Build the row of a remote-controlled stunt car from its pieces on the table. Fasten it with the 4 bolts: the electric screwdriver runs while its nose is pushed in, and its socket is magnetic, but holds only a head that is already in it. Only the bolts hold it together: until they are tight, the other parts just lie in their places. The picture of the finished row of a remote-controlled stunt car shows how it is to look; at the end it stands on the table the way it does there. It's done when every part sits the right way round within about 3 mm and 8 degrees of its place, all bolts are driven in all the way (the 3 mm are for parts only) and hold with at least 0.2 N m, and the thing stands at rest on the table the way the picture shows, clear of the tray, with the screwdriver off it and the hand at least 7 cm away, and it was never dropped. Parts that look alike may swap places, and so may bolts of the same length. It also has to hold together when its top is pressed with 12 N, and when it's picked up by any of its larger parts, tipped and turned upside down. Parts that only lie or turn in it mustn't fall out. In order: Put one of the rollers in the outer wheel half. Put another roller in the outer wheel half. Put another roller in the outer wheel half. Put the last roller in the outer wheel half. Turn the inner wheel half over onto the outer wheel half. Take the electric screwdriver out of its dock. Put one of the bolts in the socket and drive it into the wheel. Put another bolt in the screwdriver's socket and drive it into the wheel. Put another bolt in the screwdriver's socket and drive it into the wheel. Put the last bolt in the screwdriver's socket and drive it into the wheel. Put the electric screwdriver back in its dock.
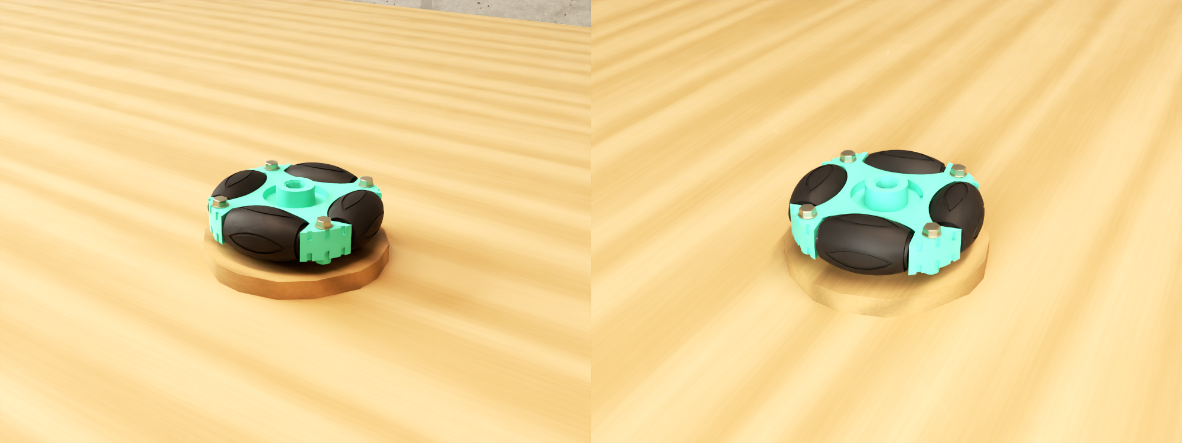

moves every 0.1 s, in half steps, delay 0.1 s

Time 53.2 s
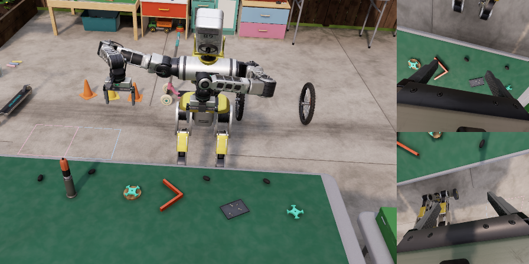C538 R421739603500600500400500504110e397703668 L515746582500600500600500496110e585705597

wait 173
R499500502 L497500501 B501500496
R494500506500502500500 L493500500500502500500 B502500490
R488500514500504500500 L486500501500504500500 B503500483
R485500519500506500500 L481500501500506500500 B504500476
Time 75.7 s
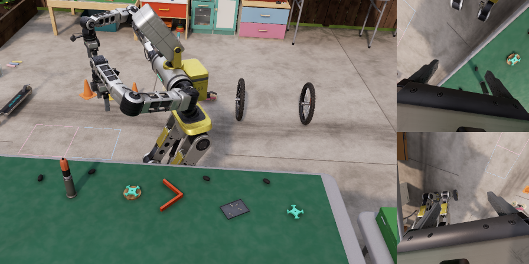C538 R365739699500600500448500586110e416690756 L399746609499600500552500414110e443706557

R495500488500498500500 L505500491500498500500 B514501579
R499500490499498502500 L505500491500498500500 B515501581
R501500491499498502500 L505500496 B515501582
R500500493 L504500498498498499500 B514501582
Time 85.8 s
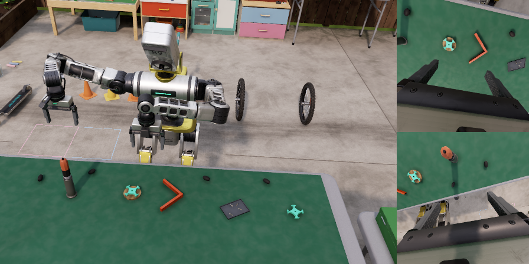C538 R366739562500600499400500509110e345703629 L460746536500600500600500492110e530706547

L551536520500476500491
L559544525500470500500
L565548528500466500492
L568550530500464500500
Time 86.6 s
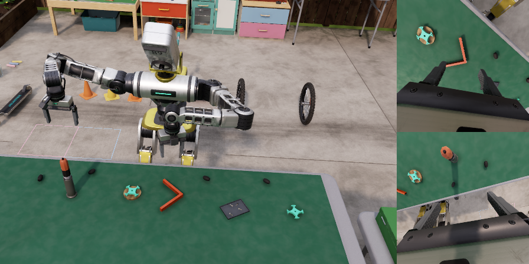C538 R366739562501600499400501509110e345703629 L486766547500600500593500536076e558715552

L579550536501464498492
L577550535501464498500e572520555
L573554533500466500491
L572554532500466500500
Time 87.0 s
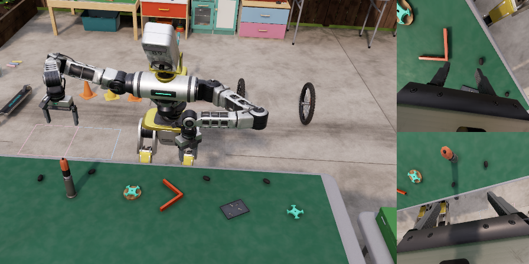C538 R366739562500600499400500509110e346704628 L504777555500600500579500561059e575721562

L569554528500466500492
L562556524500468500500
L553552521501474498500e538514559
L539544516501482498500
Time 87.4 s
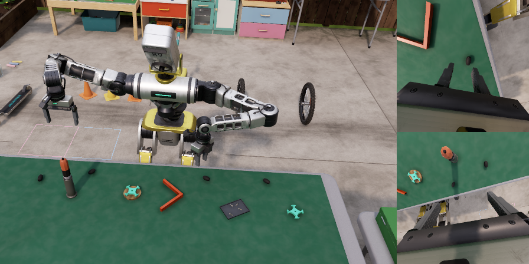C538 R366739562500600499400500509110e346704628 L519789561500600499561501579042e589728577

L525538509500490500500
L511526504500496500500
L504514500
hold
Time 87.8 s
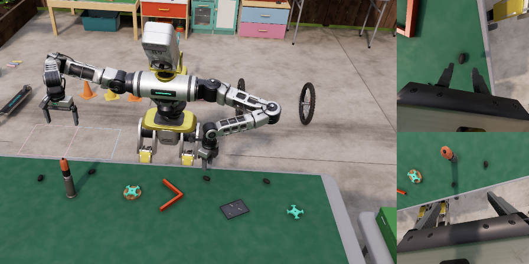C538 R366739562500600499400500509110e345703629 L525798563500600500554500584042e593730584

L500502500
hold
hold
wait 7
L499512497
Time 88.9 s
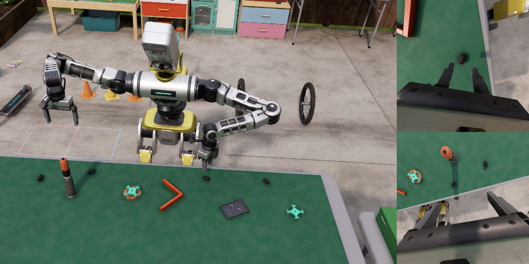C538 R366739562500600499400500509110e345703629 L525799564500600500554500584042e593730584

L499528495500498500500
L498548496
L499560497500498500500
L499556497
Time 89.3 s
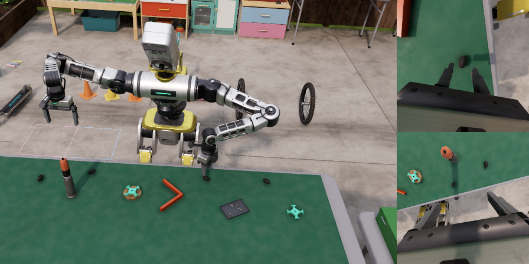C538 R366739562500600499400500509110e345703629 L525806563500600500553500585042e592732582

L501546498
L501530498
L500518500
hold
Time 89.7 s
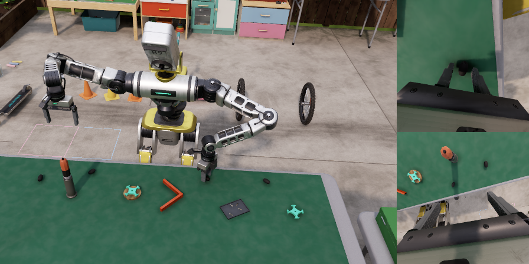C538 R366739562500600499400500509110e345703629 L525815562500600500553500585042e590736581

L500502500
hold
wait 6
L500500500500500500495
hold
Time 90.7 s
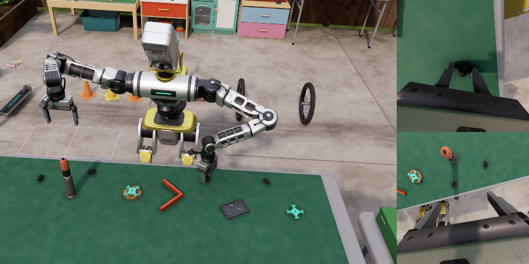C538 R366739562500600499400500509110e345703629 L525816562500600500553500585040e590737581

L500500500500500500495
hold
L500500500500500500495
hold
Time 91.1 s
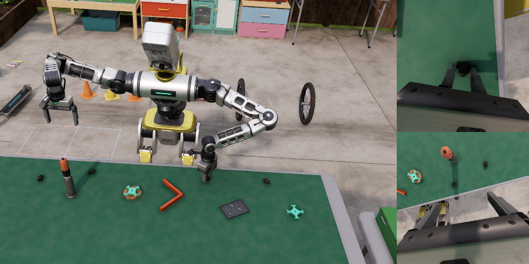C538 R366739562500600499400500509110e345703629 L525816562500600500553500585027e590737581

L500500500500500500495
hold
L500500500500500500495
hold
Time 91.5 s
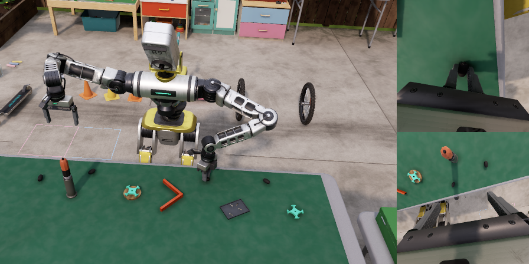C538 R366739562500600499400500509110e345703629 L525816562500600500553500585020e590737581

hold
hold
L500500500500500500495
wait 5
L500496500
L500486500
L500472500
L497460498
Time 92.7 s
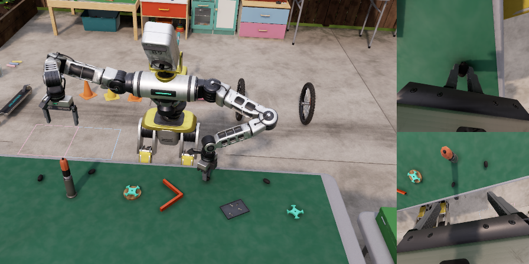C538 R366739562500600499400500509110e345703629 L525815562500600500553500585020e590736581

L484452495498498499500e495480485
L466454492497494498500
L447464488495490497500
L424480484491488495500
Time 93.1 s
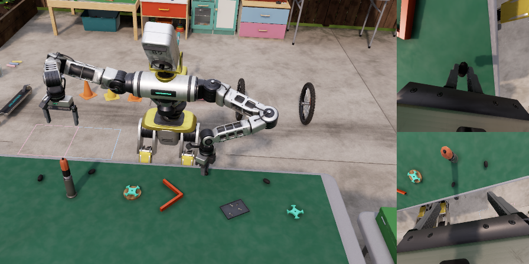C538 R366739562500600499400500509110e345703629 L520804561501600498550502587020e586733574

L410492480489486496500
L403498476488484497500
L404498475488484497500e396514424
L405498477488486497500
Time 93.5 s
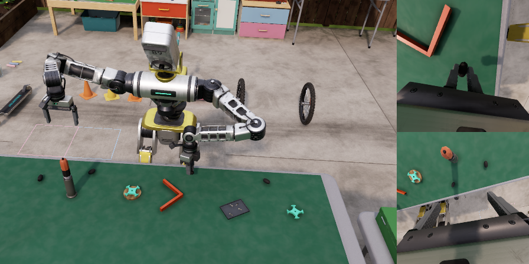C538 R366739562500600499400500509110e345703629 L502802557504599491541507591020e571736560

L404496479488486497500
L404496479487484499500
L402498478487484499500
L402500478487484499500
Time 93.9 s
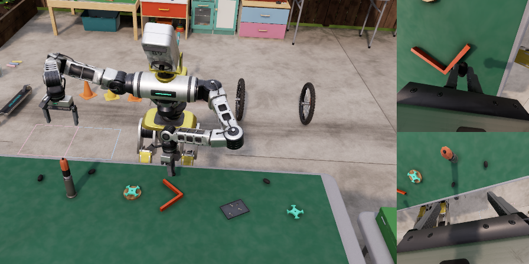C538 R366739562500600499400500509110e346703628 L481801553508598482530515594020e546739548

L402500478487486499500
L404498479486486501500
L405498480486486501500
L409498478487486499500
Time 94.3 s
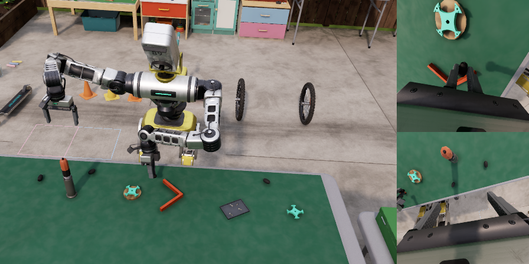C538 R366739562500600499400500509110e346703628 L459801548511596474519524595020e522741546

L421504480488488500500
L440512484490492501500
L462520490494494503500
L481528494496498502500
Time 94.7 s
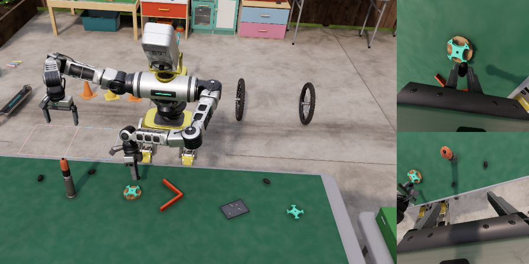C538 R366739562500600499400500509110e346703628 L442802545515593467510532594020e503741550

L495528497
L499520497
L501514498
hold
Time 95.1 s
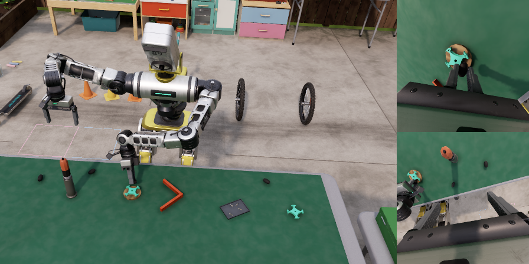C538 R366739562500600499400500509110e346703628 L439808544514593465509534594020e501744551

hold
hold
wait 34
L501504498
L500510496501502498500
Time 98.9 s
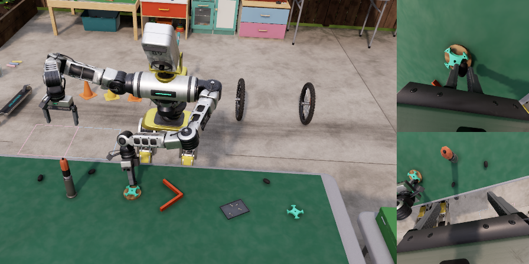C538 R366739562500600499400500509110e346703628 L439808544514593465509534594020e501744552

L501514494501504498500
L499514497
L499512497
L498508499
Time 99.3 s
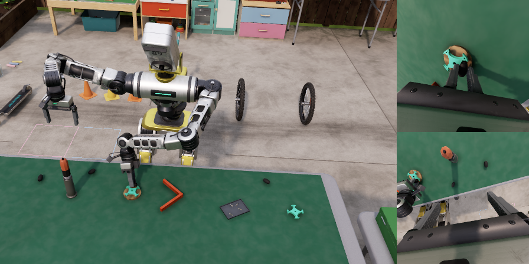C538 R366739562500600499400500509110e346703628 L439811543514593465511533594020e501745552

L497504501501500503500
L497504501500500507500
L500504500500500512500
L501504498500500516500
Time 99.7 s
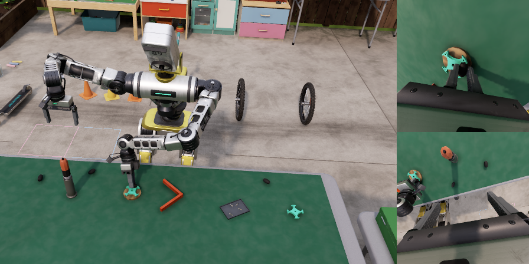C538 R366739562500600499400500509110e346703628 L439812543512593466510533594020e502746552

L500504500501500519500
L502504501499500518500
L502502501500500512500
hold
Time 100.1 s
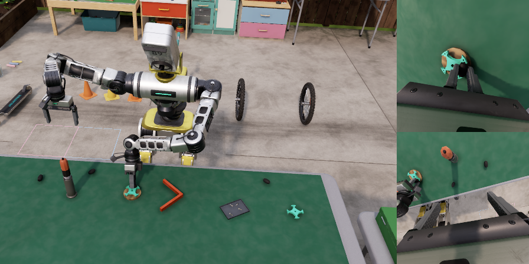C538 R366739562500600499400500509110e346703629 L439813543499594465506535594020e509747550

hold
hold
hold
L500500500500500500514
L500500500500500500510
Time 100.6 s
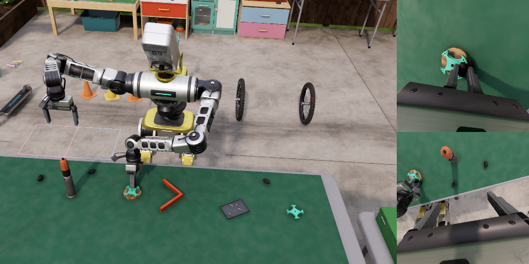C538 R366739562500600499400500509110e346703629 L439813543498594466505534594020e510748550

hold
hold
hold
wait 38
R499502502500502500500
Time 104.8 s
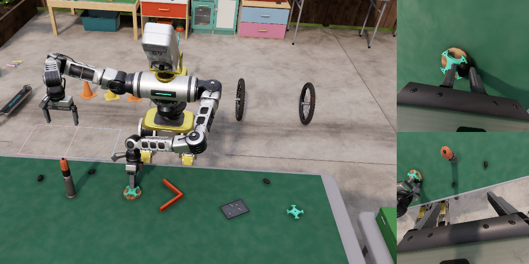C538 R366739562500600499400500509110e346703628 L439813543498594466505534594030e510748550

R495504504500504500500
R494506506500506500500e498502508
R493508508500510500500
R492510509500512500500e497504512
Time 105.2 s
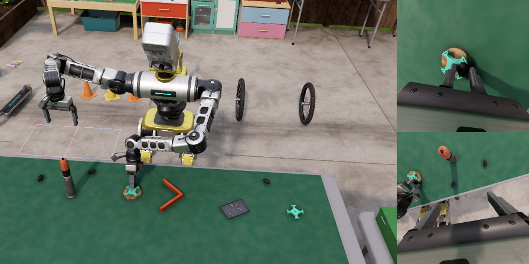C538 R365740563500600499401500513110e345704629 L439813543498594466505534594030e510747550

R492514509500512500500e499506513
R494516510500514500500e498510515
R493518512501516498500e498514515
R493520512501518498500e496514514
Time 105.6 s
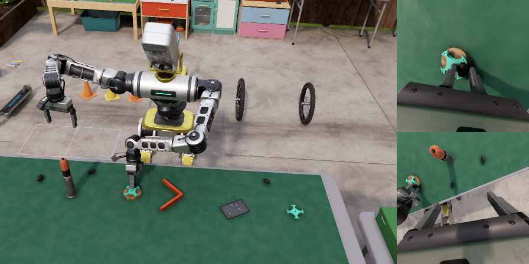C538 R363743566501600499403501524110e345707633 L439813543498594466505534594030e510748550

R497522512501518498500e496518514
R500524512499518497500e496520514
R501528510500518496500
R504528509502516497500
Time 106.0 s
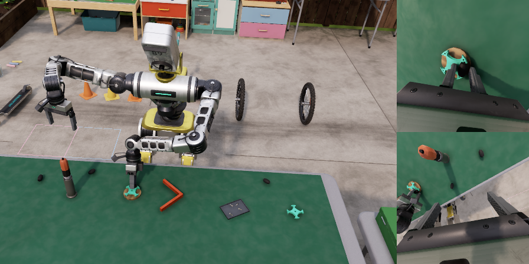C538 R363748568503600499407503536110e344710636 L439813543498594466505534594030e510748550

R509530508502516497500e496522507
R515530506501516498500e495526504
R519530504501514498500e496528500
R520530502502514497500e497526498
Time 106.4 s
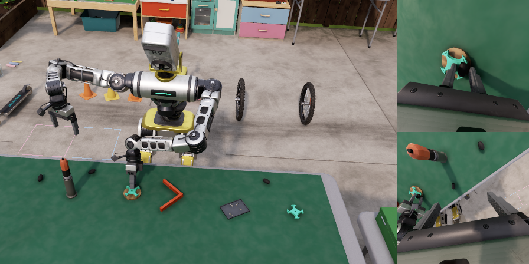C538 R366755569505600500412504547110e343715637 L439813543498594466505534594030e510747550

R522528499500514496500e497524494
R524526498501512498500
R527522497501510498500e498520487
R529522498501508498500
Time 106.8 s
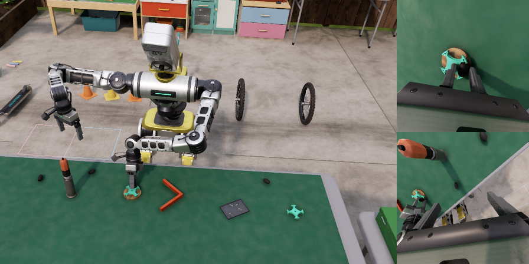C538 R372761569507600500418506557110e342721635 L439813543498594466505534594030e510748550

R527520497500508500500
R527518497502506501500
R527516497502506501500e499508481
R525512496499506502500
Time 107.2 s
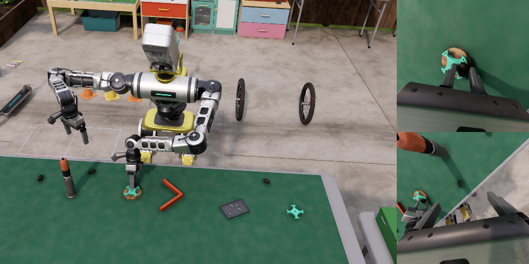C538 R377765568507600501421505561110e342724632 L439813543498594466505534594030e510748550

R523510497500506504500e499498486
R520510498 Le502504501
R517510498501504503500e500496488
R514508499500504504500 Le501506498
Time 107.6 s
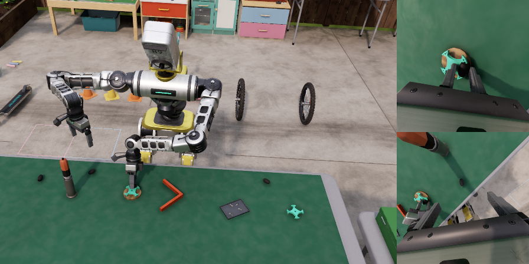C538 R382768568504600501423503564110e342726628 L439814543498594466505534594030e510747550

R513502501498504503500e500486493
R511506502501502503500 Le501506498
R507500500498502503500e500484496
R506504501501502503500 Le501504498
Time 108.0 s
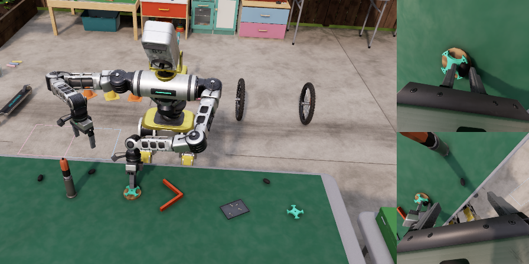C538 R385769568501600500424501565110e342726626 L439814543498594466505534594030e510747550

R503500499499502502500e500486500
Le501506498
Re499490502
R502500501 Le501506498
